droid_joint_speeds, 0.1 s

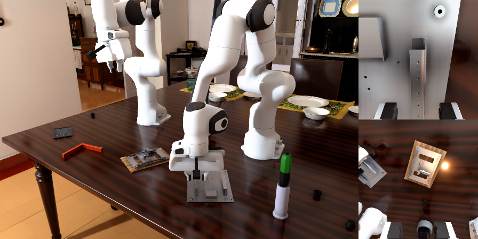R joints 18 -10 12 118 11 66 -150, 503 -73 421, 1 17 -98, -9 -98 -18, 30. L joints 8 17 2 152 -3 11 49, 465 289 44, -1 0 -100, 59 -80 -1, 40. Camera 1250 854 632, -73 -59 -35, -63 78 -2

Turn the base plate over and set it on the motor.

[0.00, 0.01, 0.01, -0.01, 0.00, 0.00, 0.01, 0.62, 0.02, 0.13, -0.02, -0.02, -0.01, -0.11, 0.02, 0.50]
